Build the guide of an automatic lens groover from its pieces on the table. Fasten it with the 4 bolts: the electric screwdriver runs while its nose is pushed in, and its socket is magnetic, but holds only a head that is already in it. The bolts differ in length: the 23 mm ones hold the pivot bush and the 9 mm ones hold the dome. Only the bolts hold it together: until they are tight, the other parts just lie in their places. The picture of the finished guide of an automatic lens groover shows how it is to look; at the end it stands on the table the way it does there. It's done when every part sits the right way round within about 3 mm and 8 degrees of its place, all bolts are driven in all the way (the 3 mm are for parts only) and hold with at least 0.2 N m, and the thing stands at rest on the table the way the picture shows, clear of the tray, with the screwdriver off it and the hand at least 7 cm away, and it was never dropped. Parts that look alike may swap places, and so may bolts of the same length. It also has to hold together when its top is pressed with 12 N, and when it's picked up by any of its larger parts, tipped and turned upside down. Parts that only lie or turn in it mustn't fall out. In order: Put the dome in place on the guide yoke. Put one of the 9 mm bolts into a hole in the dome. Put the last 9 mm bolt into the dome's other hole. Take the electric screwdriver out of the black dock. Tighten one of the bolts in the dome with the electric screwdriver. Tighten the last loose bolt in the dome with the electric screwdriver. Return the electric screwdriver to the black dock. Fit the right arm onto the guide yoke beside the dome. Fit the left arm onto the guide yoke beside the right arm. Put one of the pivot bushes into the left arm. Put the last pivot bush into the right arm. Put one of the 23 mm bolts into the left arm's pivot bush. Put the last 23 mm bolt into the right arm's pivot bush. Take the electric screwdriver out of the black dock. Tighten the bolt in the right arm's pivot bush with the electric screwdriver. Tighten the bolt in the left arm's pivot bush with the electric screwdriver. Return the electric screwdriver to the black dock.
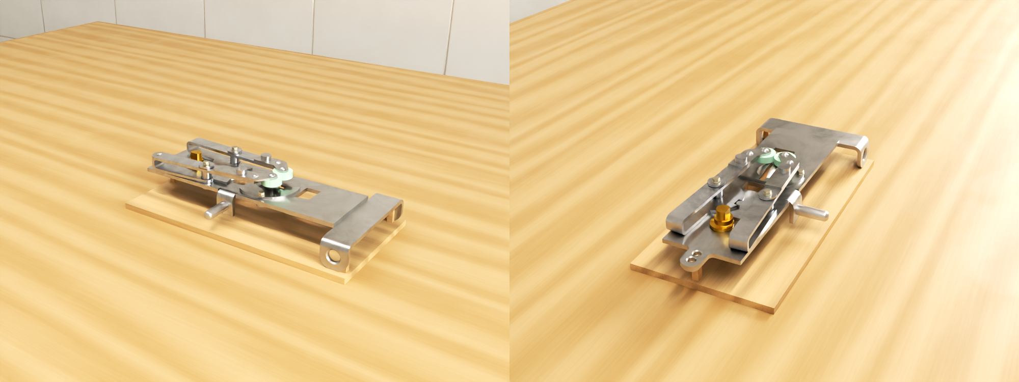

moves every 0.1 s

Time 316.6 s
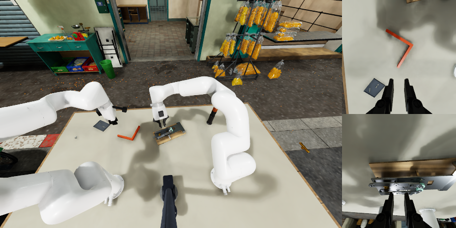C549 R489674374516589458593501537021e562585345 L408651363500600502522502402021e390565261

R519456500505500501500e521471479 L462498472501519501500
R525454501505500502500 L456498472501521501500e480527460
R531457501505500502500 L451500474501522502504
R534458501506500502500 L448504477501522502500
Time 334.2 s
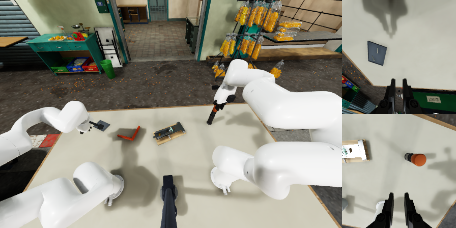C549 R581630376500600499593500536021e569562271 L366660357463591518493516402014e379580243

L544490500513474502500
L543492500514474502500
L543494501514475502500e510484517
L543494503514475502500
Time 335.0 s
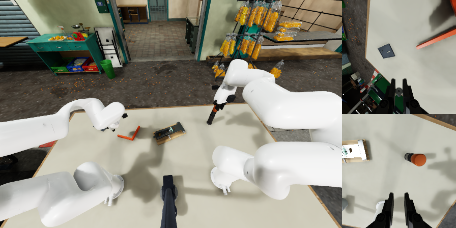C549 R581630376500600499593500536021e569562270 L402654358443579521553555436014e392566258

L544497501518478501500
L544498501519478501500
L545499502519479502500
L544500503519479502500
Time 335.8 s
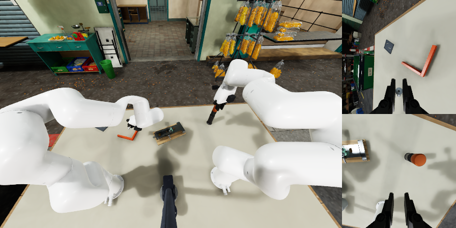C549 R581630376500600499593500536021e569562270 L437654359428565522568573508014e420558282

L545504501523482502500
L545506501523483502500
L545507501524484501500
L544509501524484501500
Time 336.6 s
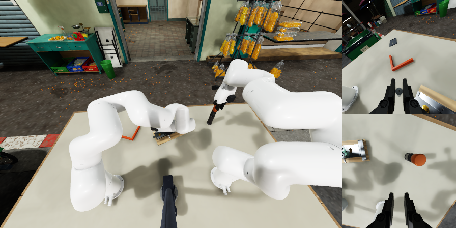C549 R581630376500600499593500536021e569562270 L476662360414545523543539582014e457573299

L538518500525488501500
L533520500522491501500
L525521501519493501500
L519521501515494501500
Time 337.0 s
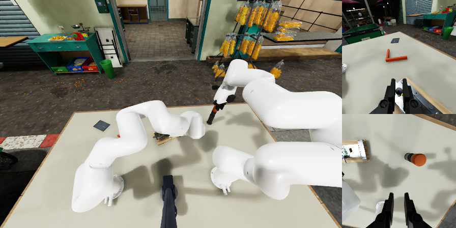C549 R581630376500600499593500536021e569562270 L489669360410538524530514594014e473588302

L513520500510496501500
L507516500
L502513500
L501508500
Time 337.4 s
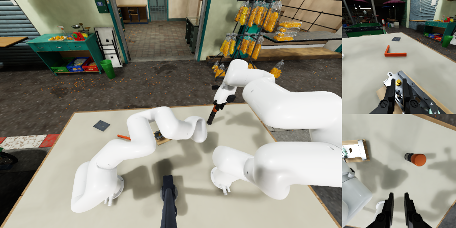C549 R581630376500600499593500536021e569562270 L493677360409533523526502597014e478595302

L500506500
L499503500
hold
L500500500501500500500
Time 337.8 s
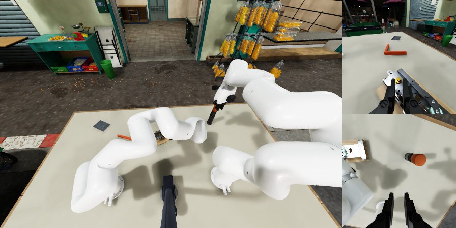C549 R581630376500600499593500536021e569562270 L493679360409534523526502597014e478596302

hold
hold
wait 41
L500501500
L500502500
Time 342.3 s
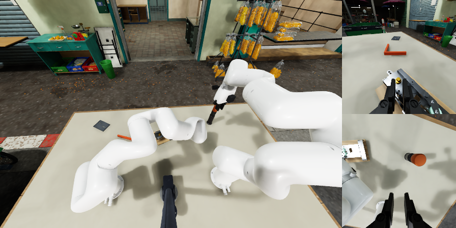C549 R581630376500600499593500536021e569562270 L493679360409533524526501597014e478596302

L500503500
L500503501
hold
L500502501
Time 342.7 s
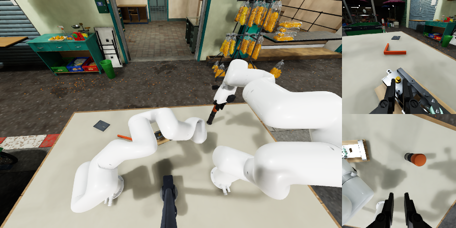C549 R581630376500600499593500536021e569562270 L493680360409533524526501597014e479597303

hold
hold
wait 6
L500501500
L499503499
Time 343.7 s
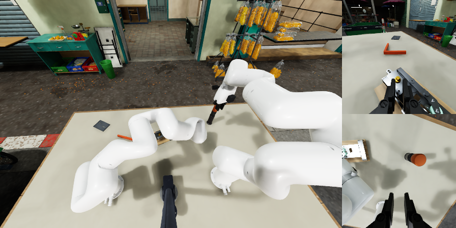C549 R581630376500600499593500536021e569562270 L493680361409534524526501597014e479597303

L499504499
L500505500
L501504500
L500502500
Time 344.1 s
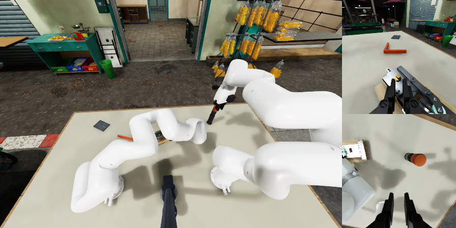C549 R581630376500600499593500536021e569562270 L493682360409533524526502597014e479598303

hold
hold
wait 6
L500500500500500500515
L500500500500500500507
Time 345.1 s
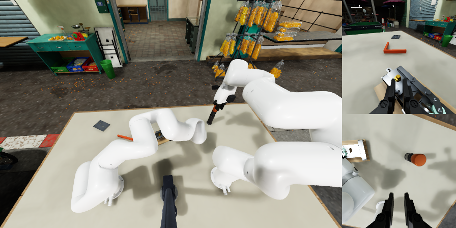C549 R581630376500600499593500536021e569562270 L493682360409533524526501597014e479598303

hold
hold
hold
hold
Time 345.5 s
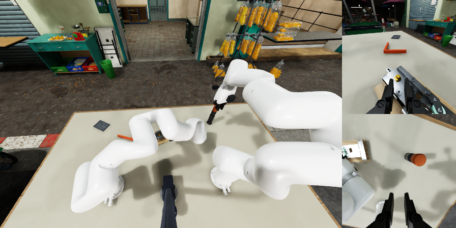C549 R581630376500600499593500536021e569562270 L493682360409533524526501597021e479598303

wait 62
L500498501
L500495501499500500500
L498489505497501499500
L496485512494502497500
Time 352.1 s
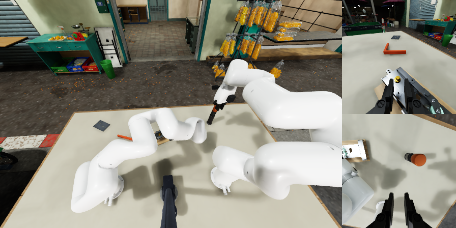C549 R581630376500600499593500536021e569562270 L493680361409534524526503596021e478596303

L492481521490504495500
L487479529485507494500
L482478536481509492500
L477481542479511491500
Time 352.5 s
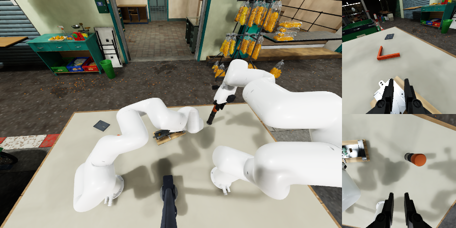C549 R581630376500600499593500536021e569562270 L489673370413544524534516593021e469586306

L473483543478514490503
L469484542478516490503
L467485539479516489497
L463486537479517489500
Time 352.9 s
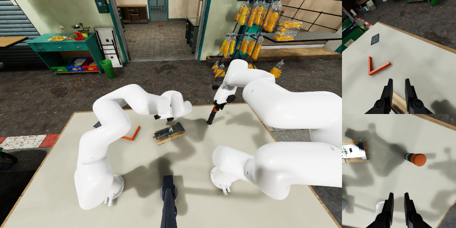C549 R581630376500600499593500536021e569562270 L476665389427565522557539572024e454575309

L458487534481519489494
L456490531482520489500
L453493529483521488500
L451494527484521488500
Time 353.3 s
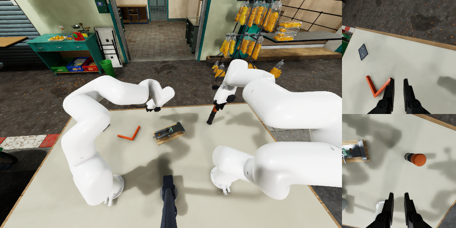C549 R581630376500600499593500536021e569562270 L458661403444580521579544542018e439568308

L450496524485522488500
L451498520486523488500
L447500517488523488497
L445500516489524488500
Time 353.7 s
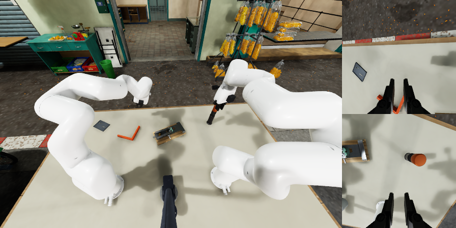C549 R581630376500600499593500536021e569562270 L438660411464592518593535505017e428564306

L444503513491524488500
L445506509492524487500
L445507506493525487500
L445507504495525487500
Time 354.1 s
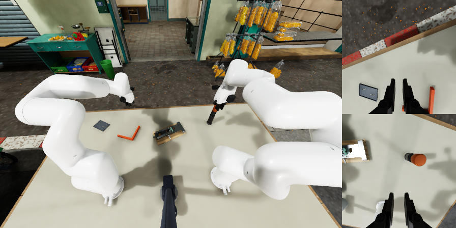C549 R581630376500600499593500536021e569562270 L414661416487598515593518468015e420564307

L448507501497525487500
L444509499498526487503
L444511496499526486500
L447512494500526486500
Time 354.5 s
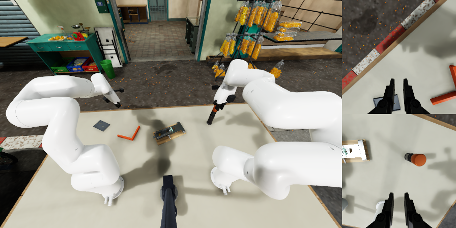C549 R581630376500600499593500536021e569562270 L392664415510599513577500436018e411566311

L446514490502526486495
L449516486503525486500
L451518481505525486500
L453518476506525486506
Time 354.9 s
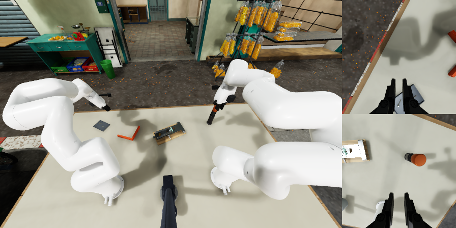C549 R581630376500600499593500536021e569562270 L371671410533594509548492413013e397572317

L458519474507523486500
L461521473508522486500
L469524475508518487500
L477523479507515490500
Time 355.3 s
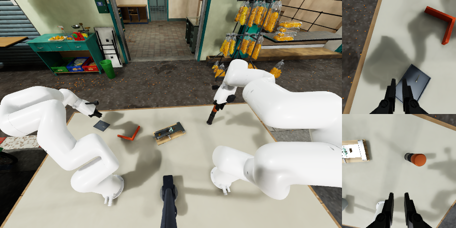C549 R581630376500600499593500536021e569562270 L355679399552585506518496402013e383581319

L486522485505510493500
L493520492503506496500
L496517496501503498500
L499511499
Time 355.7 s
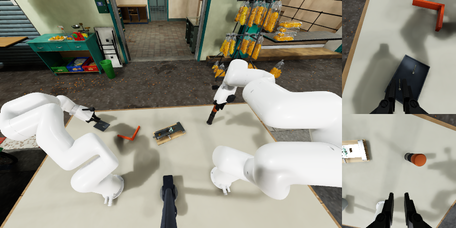C549 R581630376500600499593500536021e569562270 L351687395558581504507500400013e376587320

L499507500
L500503500
hold
hold
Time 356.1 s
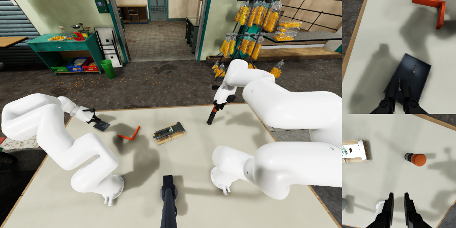C549 R581630376500600499593500536021e569562270 L351689395558581504507500400013e376588321

hold
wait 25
L500501500
L500503499
L500506499500499500500
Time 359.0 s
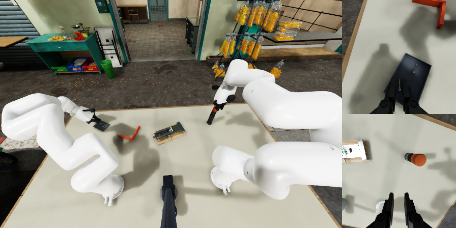C549 R581630376500600499593500536021e569562270 L351690395558581504507500400013e376588321

L500508500
L500508500
L500508500
L500506500
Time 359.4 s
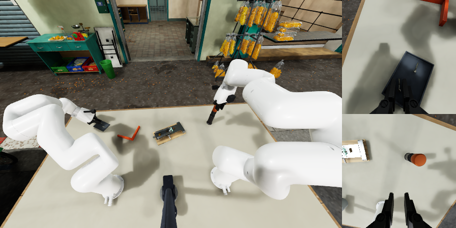C549 R581630376500600499593500536021e569562270 L350693395558581505508500400013e375590321

L500504500
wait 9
L501501500500500500493
hold
hold
hold
hold
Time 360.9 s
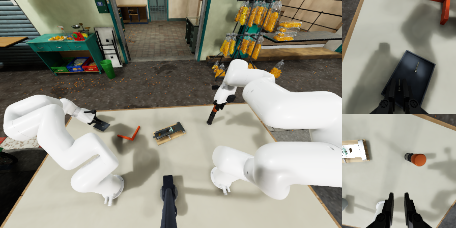C549 R581630376500600499593500536021e569562270 L350694395558581505508500400013e375590322

hold
hold
hold
L500498500
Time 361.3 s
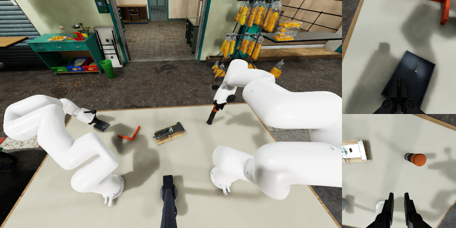C549 R581630376500600499593500536021e569562270 L351694395558581505508500400007e375590322

L500496499
L500495500
L499493500
L500492501
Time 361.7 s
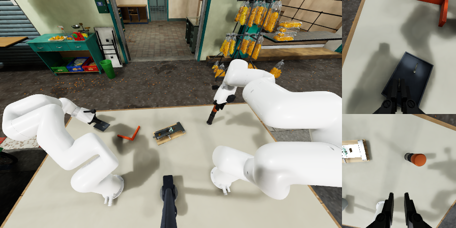C549 R581630376500600499593500536021e569562270 L351692394558581505508500400006e375589321

L500492501
hold
L501500500500500499500
hold
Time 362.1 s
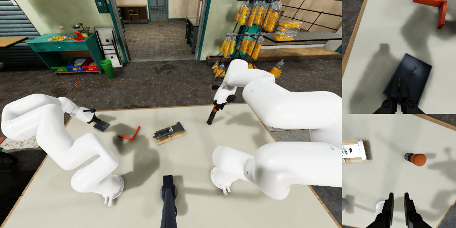C549 R581630376500600499593500536021e569562270 L351690395558581505508500400006e376588321

L499500500
hold
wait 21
L501497500
L502494499499499500500
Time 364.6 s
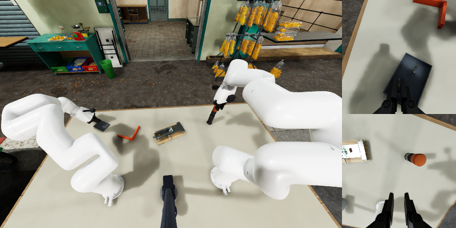C549 R581630376500600499593500536021e569562270 L351690395559581505508500400006e375588321

L507488498497498501500
L513484497494496501500
L522480497491494502500
L529478494487491502500
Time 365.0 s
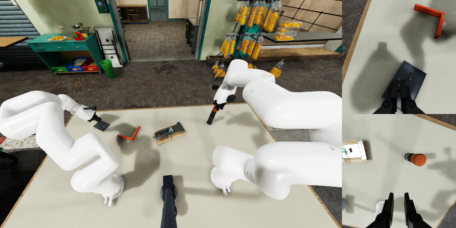C549 R581630376500600499593500536021e569562270 L356684393557582502514492401006e380583319

L540477494484489503500
L546479492480487504500
L551482491479486505500
L552484492479485506500
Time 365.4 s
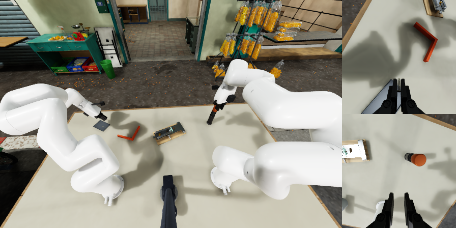C549 R581630376500600499593500536021e569562271 L374675390554584490532469411006e392574316

L553486493479485507500
L555489493479485507500
L557490493479485508500
L556492493480485509500
